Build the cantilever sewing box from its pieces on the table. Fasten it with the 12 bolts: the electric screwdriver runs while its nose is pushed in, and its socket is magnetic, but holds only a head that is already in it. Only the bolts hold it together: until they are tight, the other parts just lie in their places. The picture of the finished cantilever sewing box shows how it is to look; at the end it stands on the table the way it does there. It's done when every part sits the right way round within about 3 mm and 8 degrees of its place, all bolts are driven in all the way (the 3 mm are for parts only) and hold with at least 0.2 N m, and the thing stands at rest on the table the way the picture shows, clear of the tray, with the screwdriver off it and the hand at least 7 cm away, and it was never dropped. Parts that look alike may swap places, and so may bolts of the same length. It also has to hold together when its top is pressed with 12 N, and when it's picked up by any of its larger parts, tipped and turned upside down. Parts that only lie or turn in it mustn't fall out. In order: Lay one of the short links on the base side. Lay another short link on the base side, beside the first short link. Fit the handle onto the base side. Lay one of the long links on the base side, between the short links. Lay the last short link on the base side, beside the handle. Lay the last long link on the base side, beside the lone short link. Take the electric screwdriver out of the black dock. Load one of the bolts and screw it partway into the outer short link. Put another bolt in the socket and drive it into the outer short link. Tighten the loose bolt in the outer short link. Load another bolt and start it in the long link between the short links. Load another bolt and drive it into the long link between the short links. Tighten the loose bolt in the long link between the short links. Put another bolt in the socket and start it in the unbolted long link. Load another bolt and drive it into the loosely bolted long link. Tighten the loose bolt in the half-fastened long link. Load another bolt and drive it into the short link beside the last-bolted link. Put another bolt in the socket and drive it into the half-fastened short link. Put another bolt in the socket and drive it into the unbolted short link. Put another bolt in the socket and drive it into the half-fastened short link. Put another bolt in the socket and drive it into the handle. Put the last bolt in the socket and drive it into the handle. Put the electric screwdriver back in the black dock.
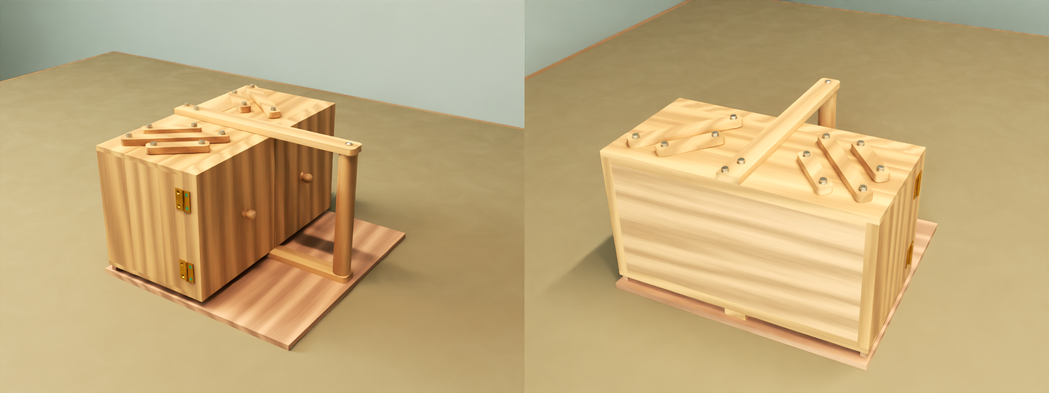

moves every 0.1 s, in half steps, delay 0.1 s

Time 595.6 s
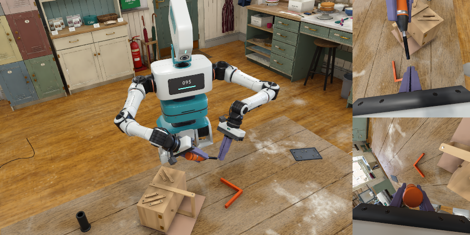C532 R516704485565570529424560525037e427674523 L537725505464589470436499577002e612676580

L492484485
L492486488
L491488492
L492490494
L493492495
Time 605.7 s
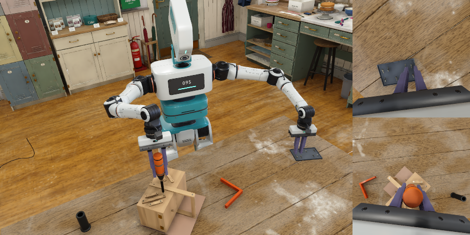C532 R471697455505597475402500479037e418654525 L652763550500600500400500499018e630676620

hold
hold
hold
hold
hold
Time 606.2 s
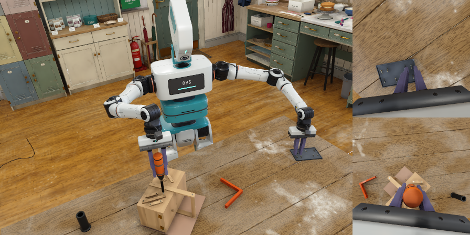C532 R471697455505597475402500479037e418654525 L652763550500600500400500499018e630676620

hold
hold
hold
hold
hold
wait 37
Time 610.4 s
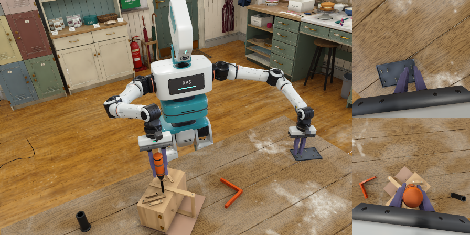C532 R471697455505597475402500479037e418654525 L652763550500600500400500499018e630676620

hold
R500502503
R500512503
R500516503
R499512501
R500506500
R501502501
